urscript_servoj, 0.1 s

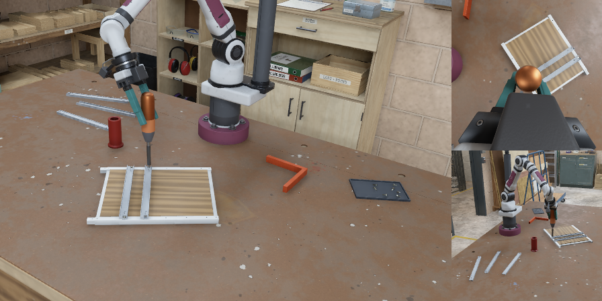R joints 22 25 108 9 74 -150, 351 -29 169, 0 47 -88, 100 0 0, 37. Camera 1260 739 690, -77 -44 -46, -52 85 6
servoj([0.3851, 0.4293, 1.8798, 0.1526, 1.2836, -2.6093])
rq_move(137)

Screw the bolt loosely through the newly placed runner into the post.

servoj([0.3861, 0.4307, 1.8798, 0.1541, 1.2842, -2.6119])
rq_move(255)
